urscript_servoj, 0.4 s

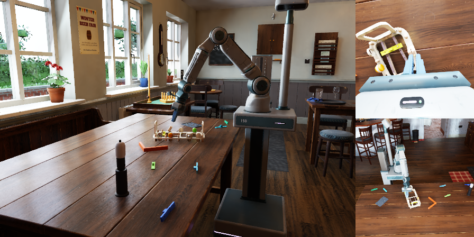R joints 69 36 -2 117 -34 10 -126, 205 -497 107, -1 -34 -94, -100 3 0, 6. Torso joints 538. Base. Camera 1773 89 444, -92 -33 -19, -34 94 0
servoj([1.1999, 0.6342, -0.0430, 2.0410, -0.5940, 0.1740, -2.1994])
rq_move(240)
set_torso([0.538])
set_base([0.000, 0.000, 0.0000])

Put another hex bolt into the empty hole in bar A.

servoj([0.9287, 0.7182, -0.2072, 2.0046, -0.6967, -0.0196, -2.1602])
rq_move(241)
set_base([0.000, 0.000, 0.0001])
